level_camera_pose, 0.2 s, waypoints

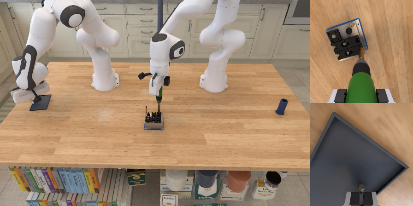R -714 867 1155, 0 100 -1, -72 0 -70, 4. L 20 698 1021, 0 100 0, 32 0 95, 35. Camera 894, 0 61 79, 100 0 0
R322717539500600499428500430004 L505674505500600500532500595035

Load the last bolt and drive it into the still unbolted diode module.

R322717539500600499428500431013 L505676505501600500532500595000
